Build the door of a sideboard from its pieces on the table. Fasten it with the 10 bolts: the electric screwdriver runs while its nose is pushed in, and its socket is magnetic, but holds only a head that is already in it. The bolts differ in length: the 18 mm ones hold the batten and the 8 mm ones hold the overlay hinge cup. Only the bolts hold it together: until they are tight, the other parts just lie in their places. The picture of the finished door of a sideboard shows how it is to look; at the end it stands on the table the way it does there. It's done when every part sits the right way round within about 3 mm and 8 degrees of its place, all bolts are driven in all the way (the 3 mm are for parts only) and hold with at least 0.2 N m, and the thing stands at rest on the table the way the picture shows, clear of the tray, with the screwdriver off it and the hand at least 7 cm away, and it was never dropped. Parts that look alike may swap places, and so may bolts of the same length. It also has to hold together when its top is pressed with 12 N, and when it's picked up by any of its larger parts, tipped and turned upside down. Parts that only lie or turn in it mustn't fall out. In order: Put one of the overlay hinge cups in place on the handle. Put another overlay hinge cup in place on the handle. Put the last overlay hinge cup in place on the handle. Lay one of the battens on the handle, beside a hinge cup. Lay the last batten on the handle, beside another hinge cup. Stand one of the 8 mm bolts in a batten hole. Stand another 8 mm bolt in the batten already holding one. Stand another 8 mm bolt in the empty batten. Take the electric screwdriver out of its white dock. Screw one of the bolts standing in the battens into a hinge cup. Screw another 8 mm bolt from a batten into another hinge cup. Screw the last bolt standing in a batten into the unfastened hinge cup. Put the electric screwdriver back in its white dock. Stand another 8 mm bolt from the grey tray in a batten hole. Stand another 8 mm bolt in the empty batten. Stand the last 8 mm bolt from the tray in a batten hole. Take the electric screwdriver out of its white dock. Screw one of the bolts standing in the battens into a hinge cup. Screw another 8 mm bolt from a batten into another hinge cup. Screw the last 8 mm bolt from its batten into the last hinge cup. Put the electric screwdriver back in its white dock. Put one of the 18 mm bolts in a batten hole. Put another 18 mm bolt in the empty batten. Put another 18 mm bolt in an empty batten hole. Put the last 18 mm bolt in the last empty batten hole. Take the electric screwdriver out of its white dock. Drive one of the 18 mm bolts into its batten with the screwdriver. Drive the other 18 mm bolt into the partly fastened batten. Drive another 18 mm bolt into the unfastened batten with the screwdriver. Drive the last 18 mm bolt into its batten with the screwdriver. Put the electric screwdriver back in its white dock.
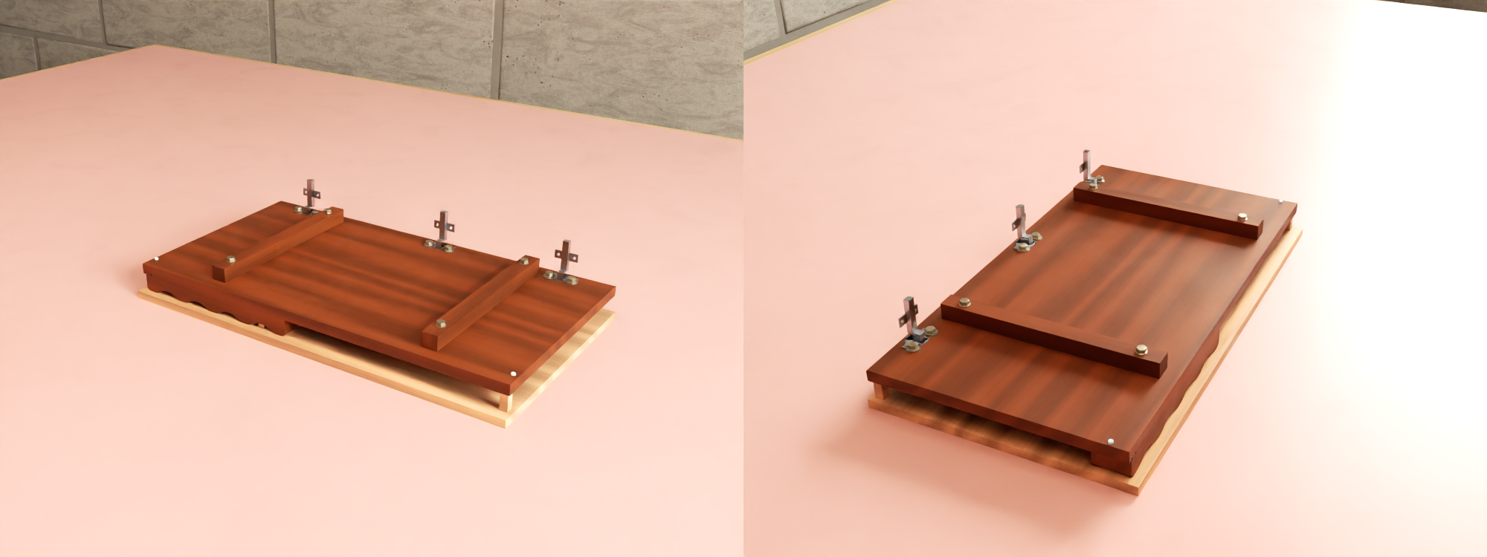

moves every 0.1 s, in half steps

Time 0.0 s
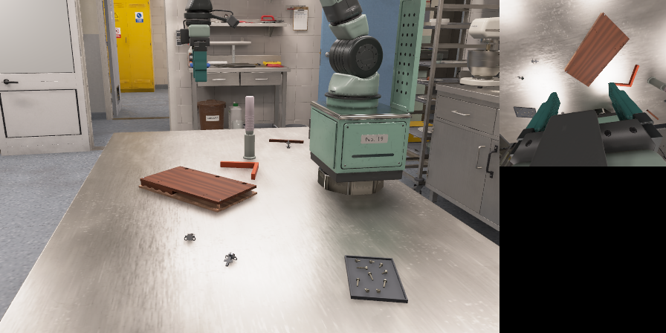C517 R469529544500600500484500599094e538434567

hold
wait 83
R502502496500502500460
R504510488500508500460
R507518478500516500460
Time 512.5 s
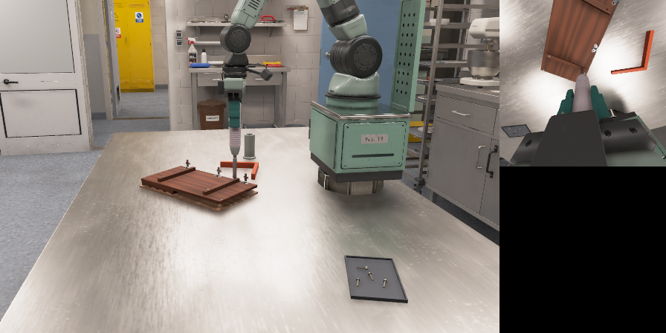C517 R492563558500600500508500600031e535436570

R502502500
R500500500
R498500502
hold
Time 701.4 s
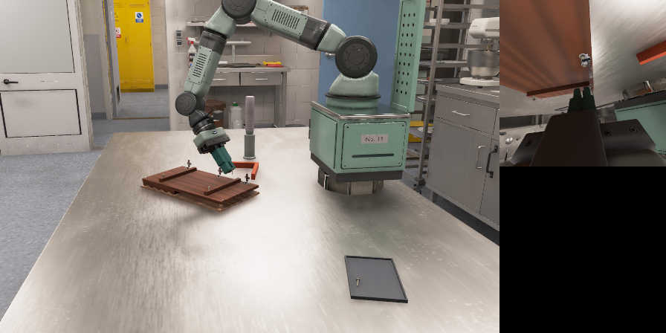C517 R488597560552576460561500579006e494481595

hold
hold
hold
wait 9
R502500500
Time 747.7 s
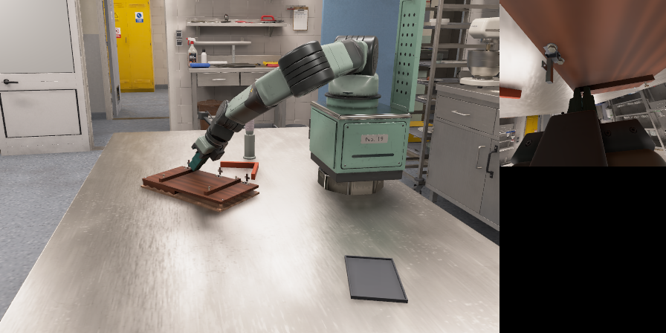C517 R458601583448575540439500421006e532519501

hold
hold
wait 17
R500500500500498500506
hold
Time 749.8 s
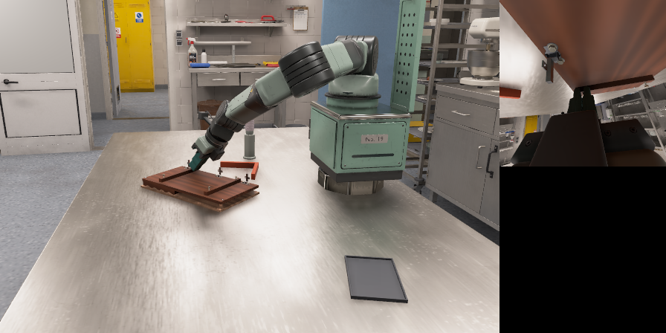C517 R458601583448575540440500420006e532520501

hold
hold
hold
R500490500
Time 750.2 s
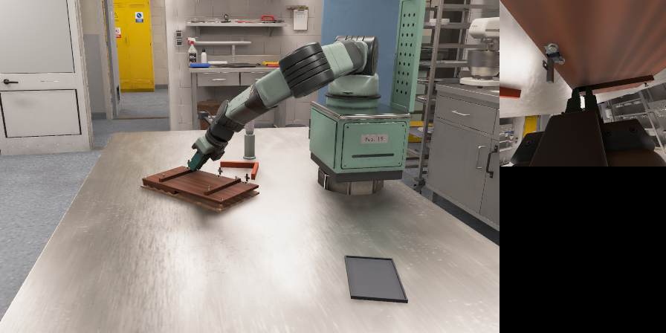C517 R458601583448575540440500420012e533520501

R500478502
R500472502
R500470500
R500460500500504500500
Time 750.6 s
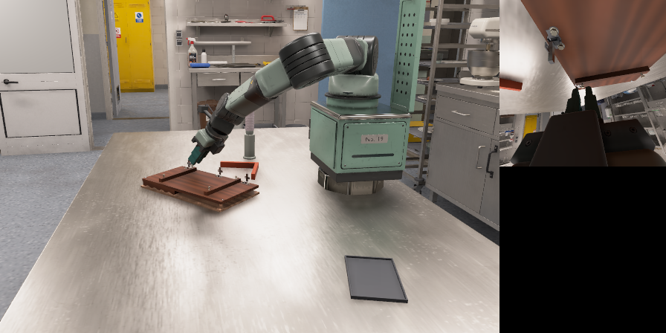C517 R458595583448575540440500420012e532515501

R502446502500508500500
R506436510500518500500
R509434514500530500500
R513442519500536500500
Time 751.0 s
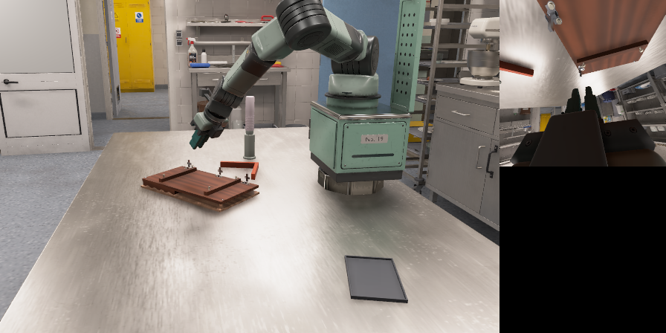C517 R460582585454575547428500431012e530494506

R511452518500536500500
R509456518500536500500e446334658
R507456516500538500500
R515466519500540498500
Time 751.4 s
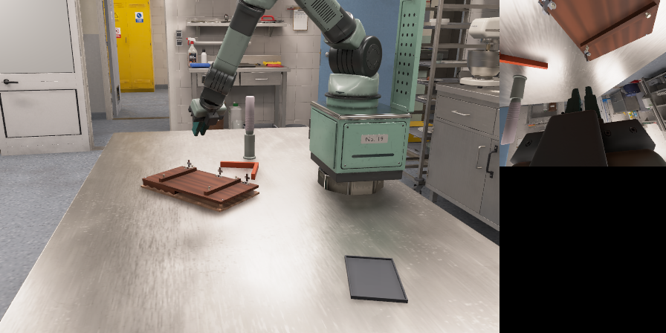C517 R462573589468576557412499452012e521462533

R519470519500540498500
R519474519500540498500
R515476519500540500500
R515478519500542500500
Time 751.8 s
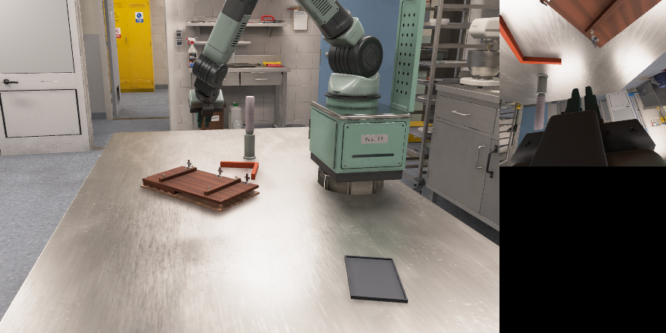C517 R465568593486576564402500478012e519456545

R515478517500540500540
R515480517498540500540
R515480519498540500540
R517482519498542500534
